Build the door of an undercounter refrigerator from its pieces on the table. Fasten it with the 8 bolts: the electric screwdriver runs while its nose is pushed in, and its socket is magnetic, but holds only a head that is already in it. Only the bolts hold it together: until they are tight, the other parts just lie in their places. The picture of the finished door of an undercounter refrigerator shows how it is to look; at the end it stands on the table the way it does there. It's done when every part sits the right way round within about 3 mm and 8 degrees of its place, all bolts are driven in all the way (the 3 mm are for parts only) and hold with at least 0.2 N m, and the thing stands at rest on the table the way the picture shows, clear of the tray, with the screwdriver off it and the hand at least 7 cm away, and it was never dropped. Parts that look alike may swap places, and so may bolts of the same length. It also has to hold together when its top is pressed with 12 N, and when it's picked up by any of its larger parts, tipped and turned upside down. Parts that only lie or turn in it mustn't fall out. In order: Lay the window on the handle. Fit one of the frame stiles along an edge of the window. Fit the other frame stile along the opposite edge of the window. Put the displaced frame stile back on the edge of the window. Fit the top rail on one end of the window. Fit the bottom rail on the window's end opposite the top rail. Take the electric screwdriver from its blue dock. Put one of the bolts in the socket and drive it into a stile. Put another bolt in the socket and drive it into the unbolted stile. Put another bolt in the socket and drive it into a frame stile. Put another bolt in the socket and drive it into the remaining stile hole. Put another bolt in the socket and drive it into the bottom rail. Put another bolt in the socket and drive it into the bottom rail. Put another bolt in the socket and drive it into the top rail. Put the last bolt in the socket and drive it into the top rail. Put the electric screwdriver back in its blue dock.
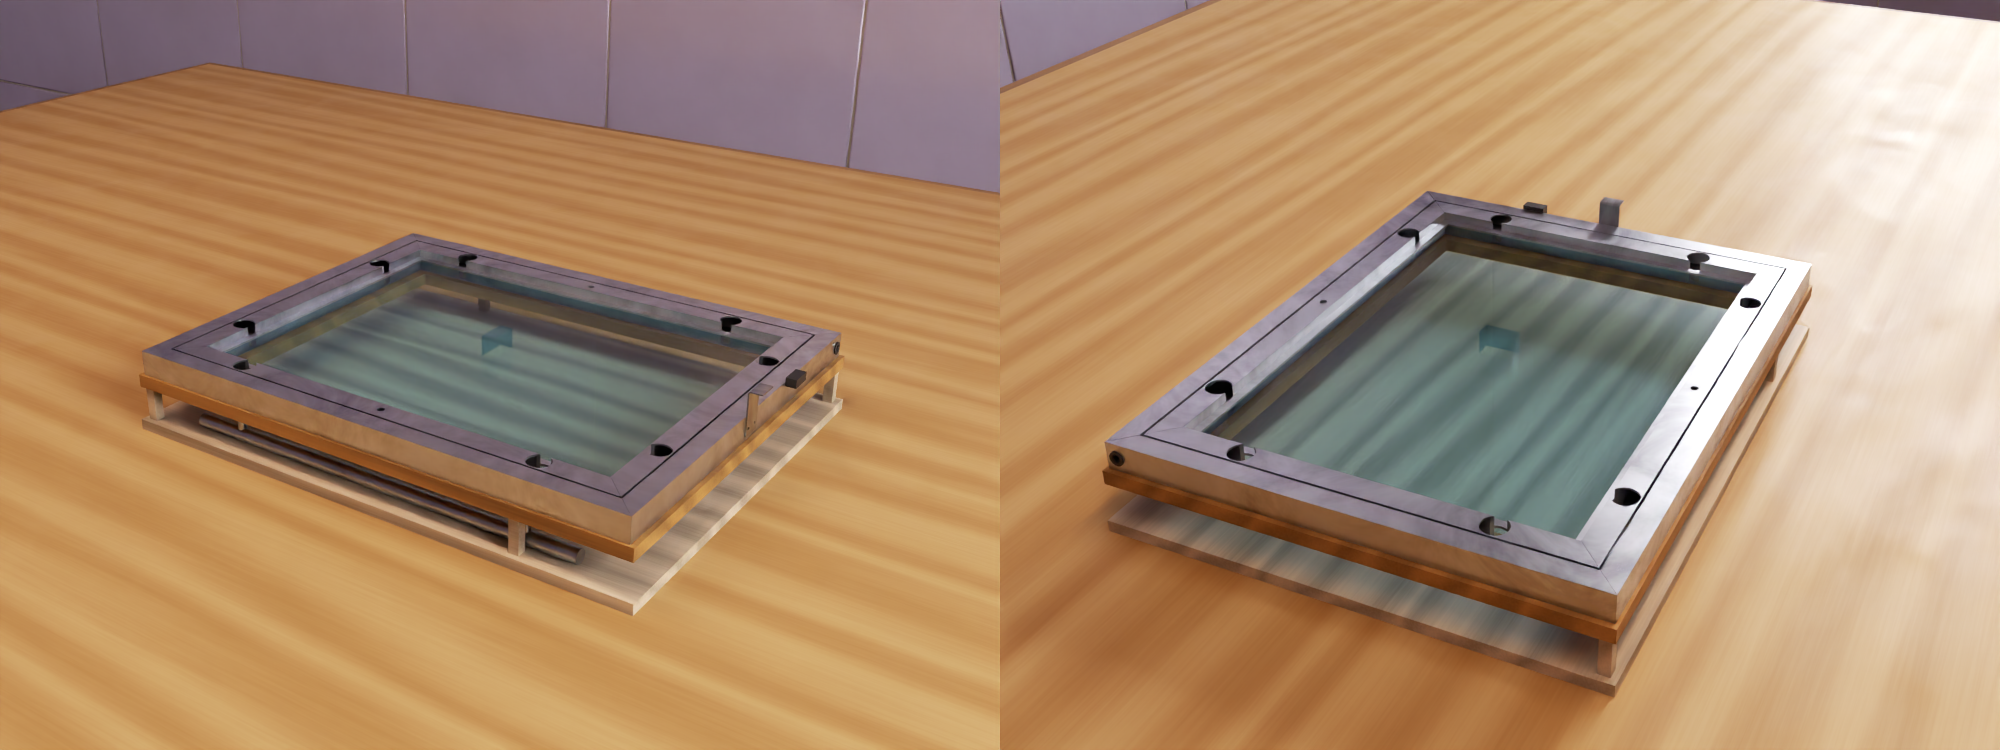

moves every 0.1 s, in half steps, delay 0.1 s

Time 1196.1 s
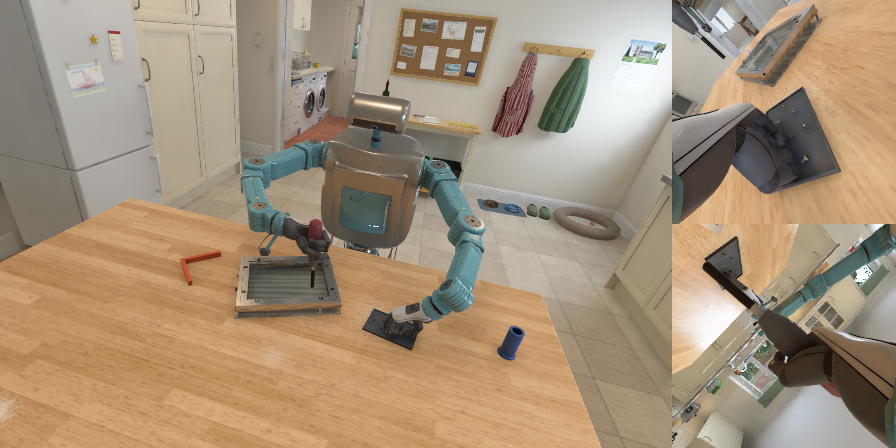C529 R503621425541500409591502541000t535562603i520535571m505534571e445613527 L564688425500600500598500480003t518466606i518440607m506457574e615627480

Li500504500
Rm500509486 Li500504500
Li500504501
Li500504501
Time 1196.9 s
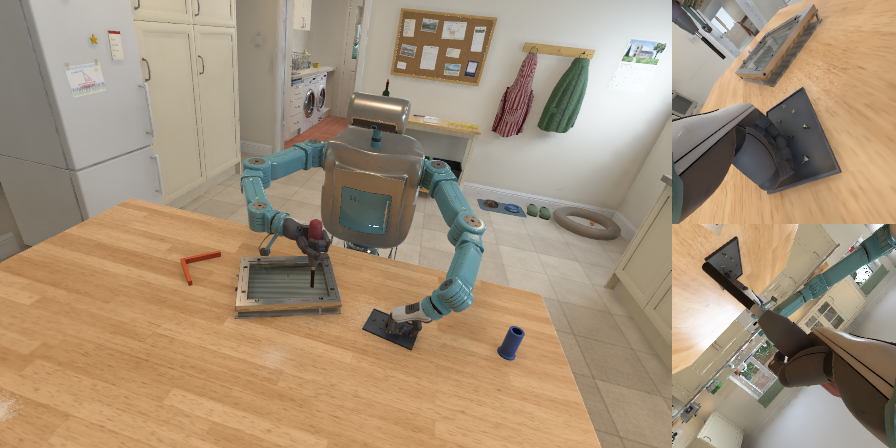C529 R503621425541500409591502541000t535562603i520535571m505534571e445613527 L564687425499600500598500480000t518460606i519447608m506457574e615627480

Lt501498498i501503498m500500497
hold
Lm500500497
Lt500497499i500504499m500500497
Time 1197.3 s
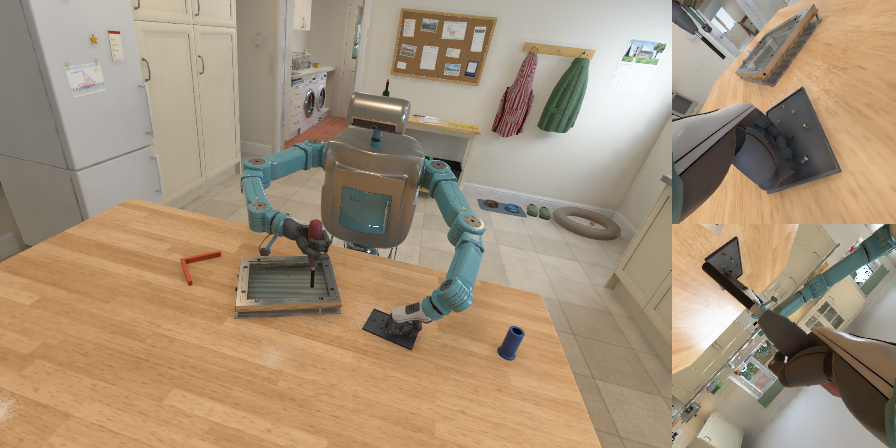C529 R503621425541500409591502541000t535562603i520535571m505534571e445613527 L564688425500600500598500480000t518460606i519447607m506456572e615627480

Lm500500497
Lm500500497
Lm500500497
Lm500500497
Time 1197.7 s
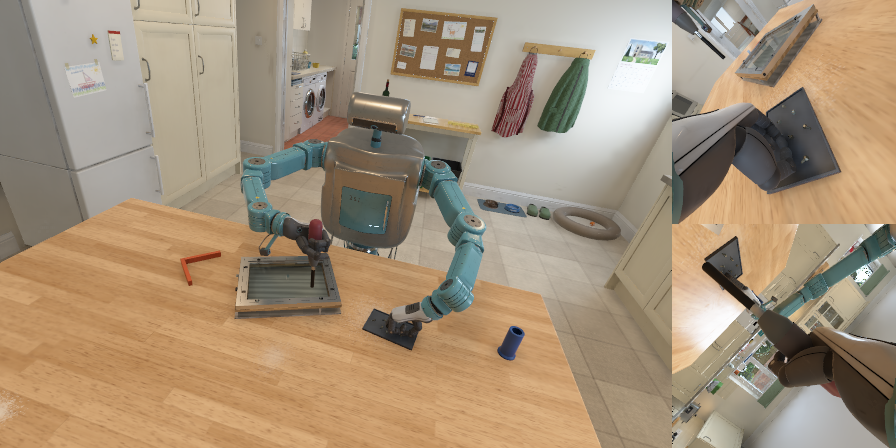C529 R503621425541500409591502541000t535562603i520535571m505534571e445613527 L564687425500600500598500480000t518461606i519448608m507456568e615627480

Lm500500497
Lm500499498
L502502499t500497498i501502498
L502498499t500498499i500502499
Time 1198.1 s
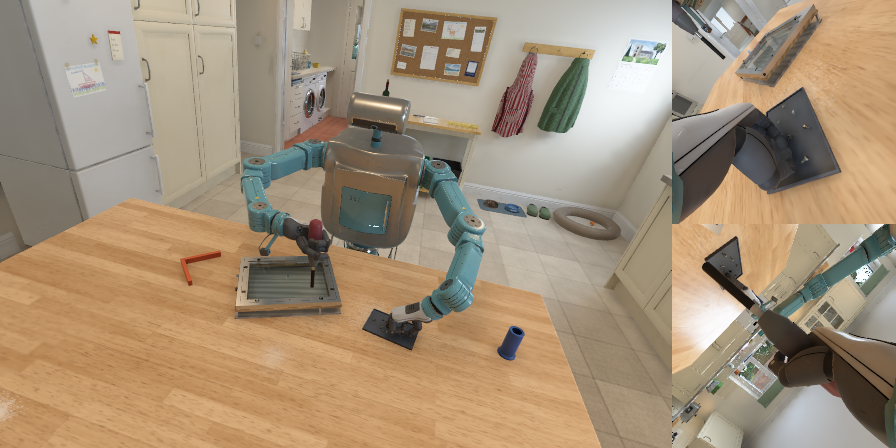C529 R503621425541500409591502541000t535562603i520535571m505534571e445613527 L564687425500600500598500480000t518461606i519448608m507456565e615627480

L502492499m500500501
L503486501t500499499i500502499m500501502
L501484502m500501503
Ri503512486 L500486500
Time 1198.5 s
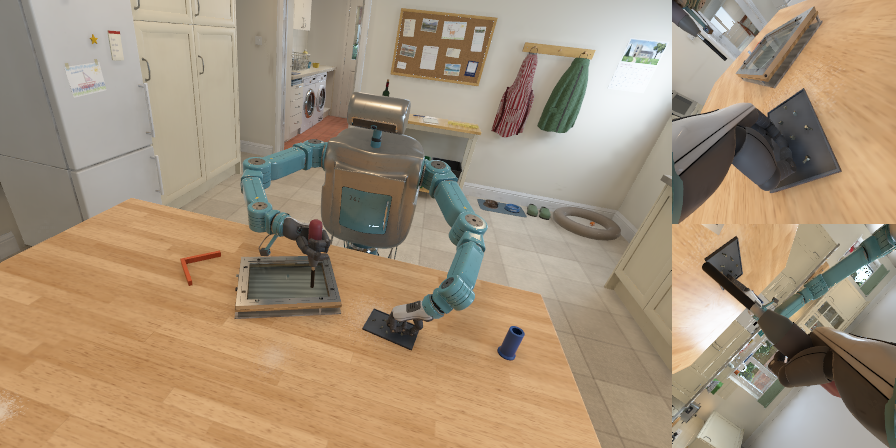C529 R503621425541500409591502541000t535562603i520535571m505534571e445613527 L565685425500600500598500480000t518461606i519448608m507456567e617626480

Rm501509485 L499490498i500501499m500500502
L500494500
Ri502512485 Lm500500502
Lt500499500
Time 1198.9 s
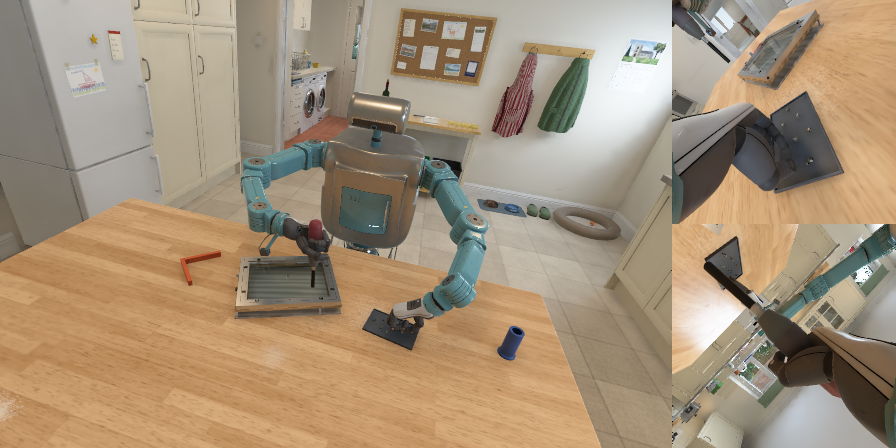C529 R503621425541500409591502541000t536562603i520535571m506534571e445613527 L565684425500600500598500480000t518461606i519448608m507457569e617625479

hold
Rm499509486
hold
hold
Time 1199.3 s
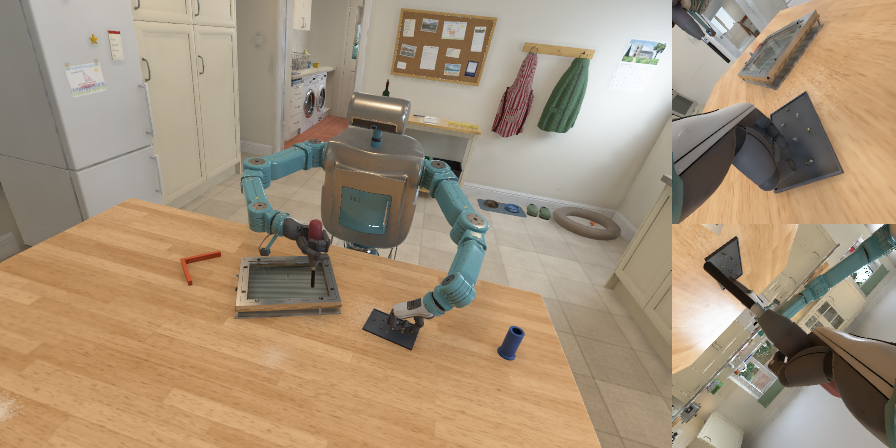C529 R503621425541500409591502541000t536562603i520535571m505534571e445613527 L565684425500600500598500480000t518461606i519448608m507457570e617625479

hold
hold
Ri501512485
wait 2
R500496500 L500498500
R500492500 L500492500
R501486502 L498484501498500501500
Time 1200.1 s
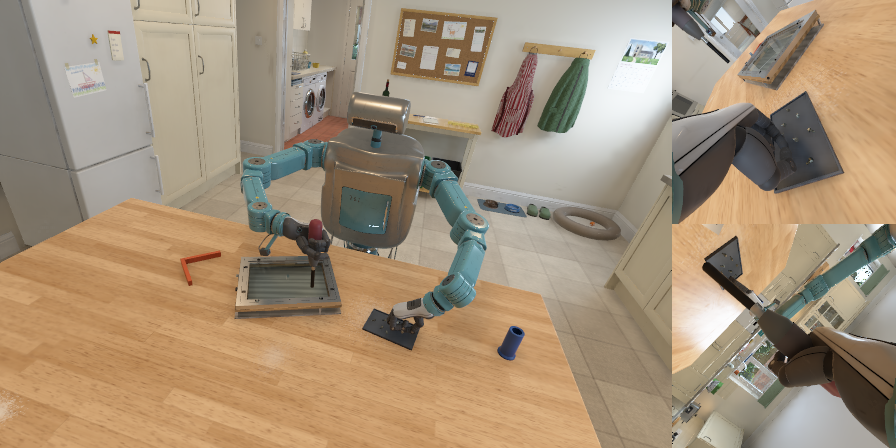C529 R503620425541500409591502541000t535562603i519535571m505534571e445612527 L565683425500600500598500480000t518461606i519448608m507457570e617625479

R501476502 L498476505497502503500
R501464502 L496472508496504506500e524484502
R506456504 L492468513491508510500
R513454512503496501500 L484468521486512514500
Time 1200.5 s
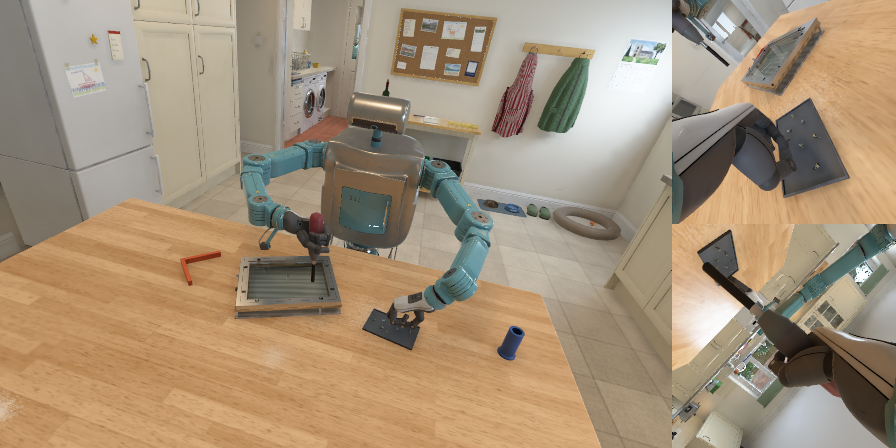C529 R504614425541500409591502541000t535562603i519535571m505534571e445608527 L563678426496600496597503477000t518461606i519448608m507457570e622622480

R523454523503494503500 L478472527481516518500
R534456535503492503500i502512485 L474478533480518520500
R547458547503488503500 L472478535478520523500
R556458554501484504500 L472478535478520523500
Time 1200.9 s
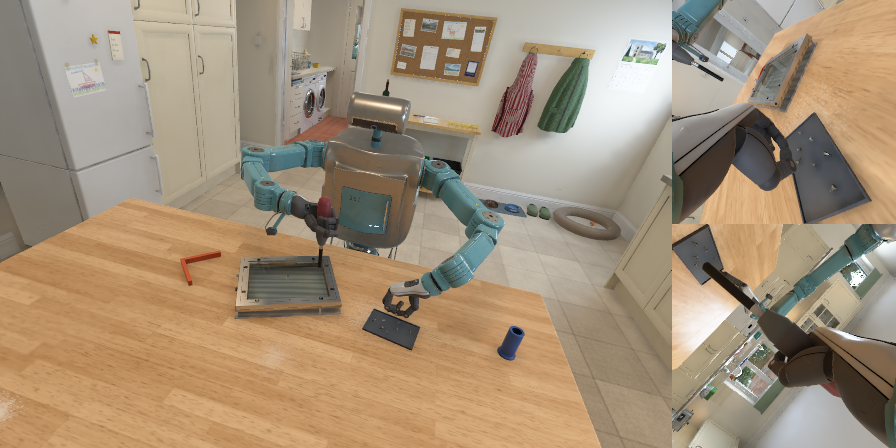C529 R511605432546502411589503546000t535562603i519535571m505534571e443602529 L557672432481597483592512464000t518461606i519448608m507457570e632624483

R559456557502484506500 L474478535478520523500
R558456560504484505500 L474480533478520523500
R558458560504486505500 L474480533477520523500
R559462557504486505500 L474480533477520523500
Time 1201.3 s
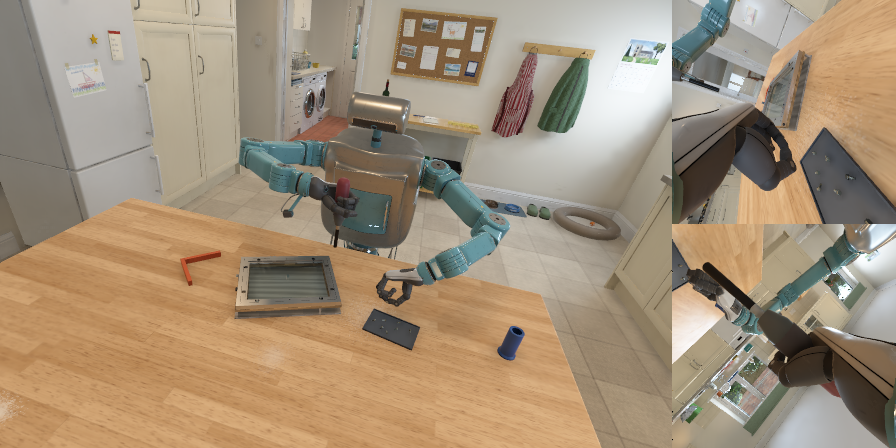C529 R524596445555505417583505556000t535562603i519535571m505534571e442595532 L550667438462588471583519448000t518461606i519448608m507457570e638627486

R552464551503486503500e506462506 L475480532478518523500
R543468544503488503500 L475480530478518523500e515512512
R530476530503492503500 L475480530478520523500
R518482519501494502500 L474480533478520521500
